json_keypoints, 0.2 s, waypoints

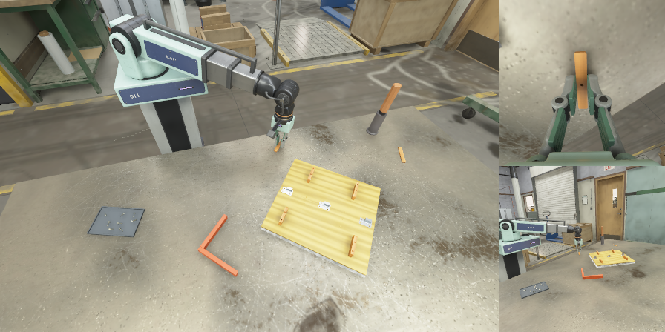R 426 456 19, 0 -1 -100, -70 -71 1, 13. Base. Camera 1029 167 670, -61 16 -77, 26 96 -1
{"arm": {"points": [426.0, 456.6, 138.5, 437.2, 467.4, 18.4, 414.3, 444.1, 18.6]}, "base": [0.0, 0.0, 0.000]}

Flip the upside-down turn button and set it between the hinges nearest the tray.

{"arm": {"points": [428.1, 455.8, 152.5, 437.5, 464.7, 32.4, 418.2, 445.1, 32.6]}}
